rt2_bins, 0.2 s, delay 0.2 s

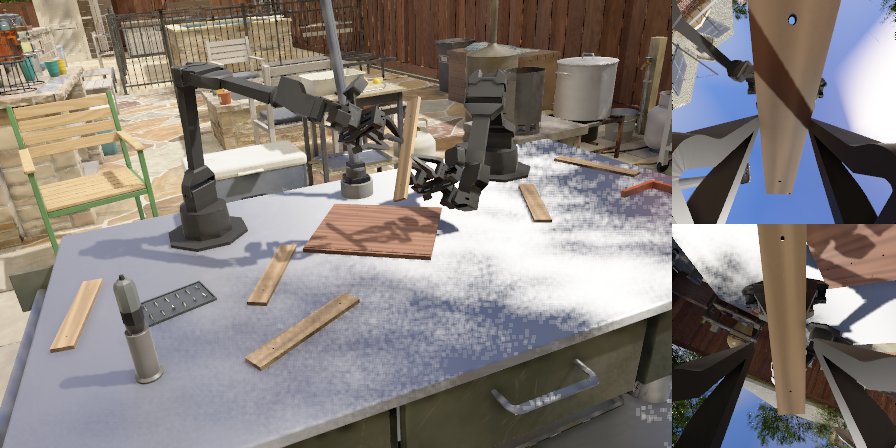R 336 -38 248, 1 87 -50, -87 -24 -44, 54. L 344 1 201, -13 -72 68, 87 25 43, 41. Camera 1384 -551 574, -86 29 -41, 35 93 -8

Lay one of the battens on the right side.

0 126 136 123 128 129 129 46 128 128 128 128 128 128 112
